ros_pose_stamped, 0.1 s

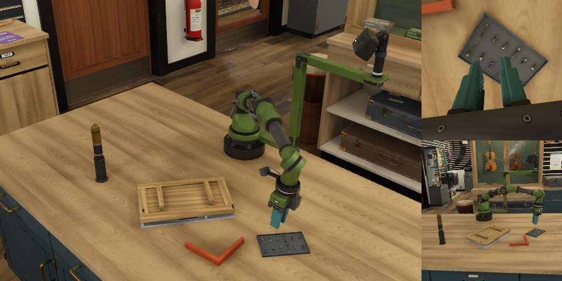R 360 456 99, 2 -14 -99, -99 -14 0, 24. Camera 1329 1145 1051, -61 -61 -50, -71 70 0
pose: {position: {x: 0.3605, y: 0.4558, z: 0.0994}, orientation: {x: 0.753, y: -0.655, z: 0.053, w: 0.045}}
gripper: {position: 0.0243}

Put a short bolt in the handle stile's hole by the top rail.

pose: {position: {x: 0.3610, y: 0.4597, z: 0.0933}, orientation: {x: 0.699, y: -0.713, z: 0.040, w: 0.041}}
gripper: {position: 0.0193}
